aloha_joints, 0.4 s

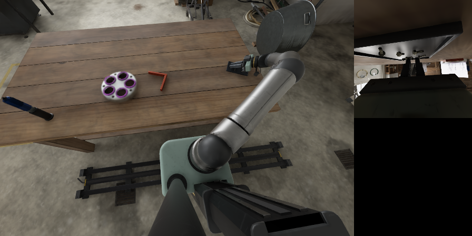R joints 55 68 17 58 42 76 59, 612 -335 18, 47 71 -52, -84 55 0, 12. Torso joints 404. Base. Camera -9 142 632, 40 -5 -91, -13 -99 0
[0.953, 1.185, 0.297, 1.016, 0.740, 1.326, 1.026, 0.11, 0.404, 0.000, 0.000, 0.000]

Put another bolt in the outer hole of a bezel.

[0.951, 1.183, 0.295, 1.020, 0.737, 1.318, 1.022, 0.00, 0.404, 0.000, 0.000, 0.000]
